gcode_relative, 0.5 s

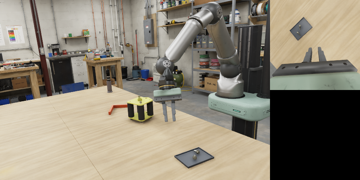R 609 130 99, 19 34 -92, 75 -66 -9, 20. Base. Camera 1106 738 426, -48 -85 -24, -86 50 -7

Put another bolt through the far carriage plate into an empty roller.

G91 G1 X16.3 Y103.1 Z-28.9 A-12.9 B7.7 C-4.2 S20.4
